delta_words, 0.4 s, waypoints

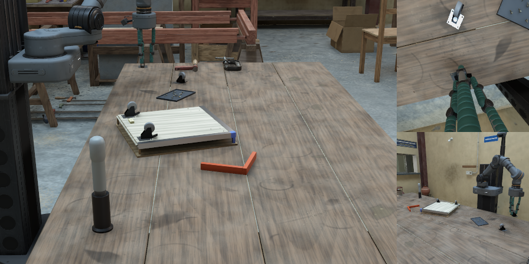R -234 546 2536, -1 100 0, 51 0 -86, 37. Base. Camera 649, 0 33 94, 100 1 0

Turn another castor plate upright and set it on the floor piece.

R up 44 near 1 tipaway 0 close 8 B500499500
